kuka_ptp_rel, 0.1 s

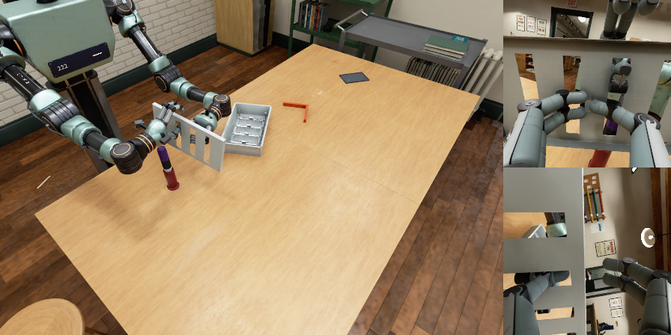R joints 54 -7 39 88 -94 -79, 628 64 315, -16 99 3, 14 -1 99, 41, tips 0 -31 130, 12 28 131, -12 28 131. L joints 34 4 60 94 -77 13, 655 50 230, 26 -97 4, -95 -25 17, 2, tips 0 11 129, 12 -8 130, -12 -8 130. Torso joints 691. Base. Camera 1318 -374 877, -46 52 -72, 76 65 -1

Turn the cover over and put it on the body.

R: PTP_REL {A1 0.13, A2 0.23, A3 -0.25, A4 0.15, A5 -0.16, A6 -0.12}
L: GRIP(0.0)
